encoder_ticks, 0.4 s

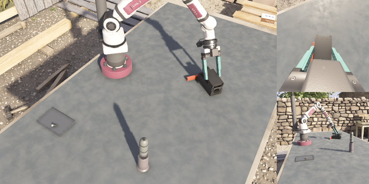R joints 14 45 93 -62 47 94, 445 -234 84, 7 -53 -85, -99 -14 1, 60. Camera -66 -1007 880, 13 67 -73, 98 -18 0
2207,2562,3112,1338,2584,3122,60

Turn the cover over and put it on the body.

2204,2577,3104,1329,2572,3140,50
